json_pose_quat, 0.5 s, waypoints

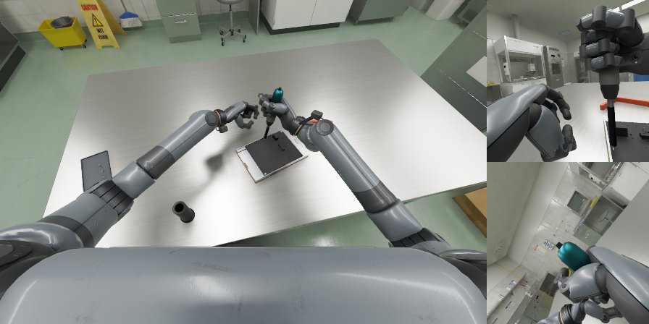R 572 -41 199, 5 99 11, 100 -5 -3, 0, tips 38 59 105, 24 38 69, 6 37 69, -13 33 63. L 627 -45 61, 4 -71 -70, -79 41 -46, 1, tips 18 -34 107, 25 -58 109, 6 -44 75, -13 -40 67. Base. Head 0 60. Camera 117 0 611, 50 0 -87, 0 -100 0
{"right": {"position": [0.572, -0.041, 0.199], "rotation": [0.522, -0.489, -0.452, -0.533], "gripper": 0.000, "thumb": [0.038, 0.059, 0.105], "index": [0.024, 0.038, 0.069], "middle": [0.006, 0.037, 0.069], "ring": [-0.013, 0.033, 0.063]}, "left": {"position": [0.627, -0.045, 0.061], "rotation": [0.152, 0.413, -0.826, 0.353], "gripper": 0.001, "thumb": [0.018, -0.034, 0.107], "index": [0.025, -0.058, 0.109], "middle": [0.006, -0.044, 0.075], "ring": [-0.013, -0.040, 0.067]}, "base": [0.000, 0.000, 0.000], "head": [-0.002, 1.046]}

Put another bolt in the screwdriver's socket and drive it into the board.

{"right": {"position": [0.565, -0.023, 0.194], "rotation": [0.488, -0.506, -0.488, -0.517], "thumb": [0.037, 0.061, 0.104], "index": [0.025, 0.047, 0.057], "middle": [0.007, 0.044, 0.059], "ring": [-0.014, 0.042, 0.055]}, "left": {"position": [0.626, -0.045, 0.061], "gripper": 0.000, "ring": [-0.013, -0.040, 0.066]}, "head": [-0.004, 1.046]}
